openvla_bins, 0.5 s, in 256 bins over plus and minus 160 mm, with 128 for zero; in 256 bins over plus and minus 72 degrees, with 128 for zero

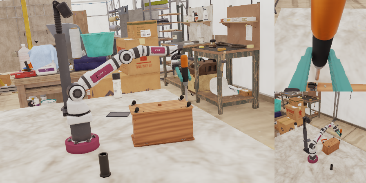R 230 -63 1470, 13 63 -76, -99 11 -7, 29. Camera 608, -8 -97 -22

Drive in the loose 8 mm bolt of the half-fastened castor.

125 136 131 128 128 128 1
